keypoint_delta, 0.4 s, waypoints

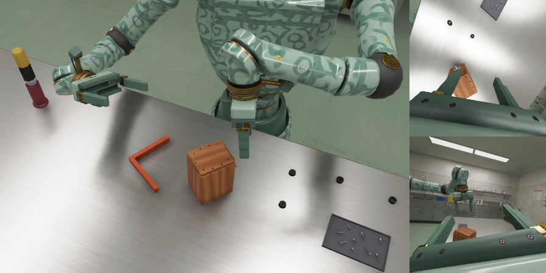R -182 656 658, 79 -30 -53, -61 -33 -73, 110. L 92 701 555, 8 96 -26, -15 -25 -96, 74. Base. Camera 933, 0 78 63, 100 0 0

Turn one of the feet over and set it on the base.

R501501499500499501500498501 L535535503498495510522485438 B500500500
